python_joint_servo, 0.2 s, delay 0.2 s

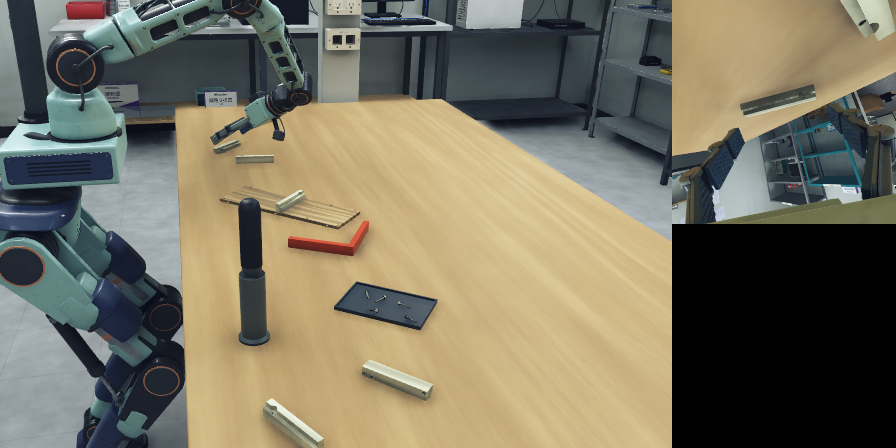R joints -8 64 27 86 31 62 47, 356 399 806, -62 56 -56, -67 -74 0, 114. Torso joints 305. Base. Camera 236 -1452 1330, 21 89 -40, 98 -22 2
arm.servo_j([-0.140, 1.110, 0.467, 1.497, 0.533, 1.085, 0.815])
arm.gripper.move(0.114)
torso.move(0.305)
base.move(0.000, 0.000, 0.000)

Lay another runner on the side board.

arm.servo_j([-0.149, 1.151, 0.460, 1.477, 0.529, 1.070, 0.800])
